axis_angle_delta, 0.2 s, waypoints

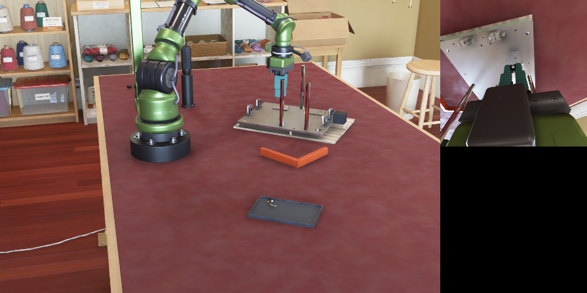R 419 206 80, -2 1 -100, 64 77 0, 12. Camera -162 -1522 617, 20 91 -37, 98 -22 -1

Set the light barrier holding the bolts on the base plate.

position: 0.3 0.2 -0.8; rotation: -0.27 -0.64 0.72 0.8; gripper: 0.7
